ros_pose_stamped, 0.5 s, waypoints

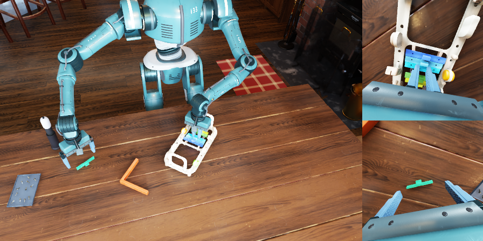R 470 -533 70, 0 0 -100, 48 -88 0, 110. L 460 -6 50, 0 0 -100, -68 -73 0, 17. Base. Camera 1286 -341 1074, -66 20 -72, 27 96 2
right_pose: {position: {x: 0.4698, y: -0.5326, z: 0.0699}, orientation: {x: -0.968, y: -0.249, z: 0.001, w: 0.001}}
right_gripper: {position: 0.1100}
left_pose: {position: {x: 0.4602, y: -0.0061, z: 0.0502}, orientation: {x: -0.930, y: 0.367, z: 0.001, w: 0.002}}
left_gripper: {position: 0.0167}
base: {forward: 0.0000, left: 0.0000, turn_left: 0.000}

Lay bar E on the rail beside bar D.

right_pose: {position: {x: 0.4700, y: -0.5324, z: 0.0701}, orientation: {x: -0.968, y: -0.249, z: 0.001, w: 0.001}}
left_pose: {position: {x: 0.4586, y: -0.0063, z: 0.0501}, orientation: {x: -0.930, y: 0.367, z: 0.001, w: 0.002}}
left_gripper: {position: 0.0000}
base: {forward: 0.0000, left: 0.0002, turn_left: 0.000}
